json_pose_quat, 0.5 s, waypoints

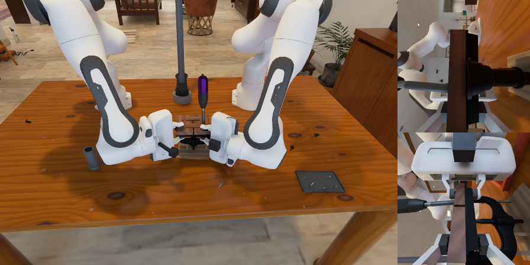R 446 -10 133, -39 92 -1, 1 0 -100, 39. L 461 74 133, -53 -85 0, 0 0 -100, 34. Camera 1118 3 669, -78 6 -63, 7 100 1
{"right": {"position": [0.446, -0.010, 0.133], "rotation": [0.691, -0.694, -0.144, 0.141], "gripper": 0.039}, "left": {"position": [0.461, 0.074, 0.133], "rotation": [0.198, -0.195, -0.679, 0.679], "gripper": 0.034}}

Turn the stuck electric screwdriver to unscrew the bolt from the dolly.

{"right": {"gripper": 0.000}, "left": {"position": [0.461, 0.074, 0.132], "rotation": [0.196, -0.195, -0.680, 0.679], "gripper": 0.000}}
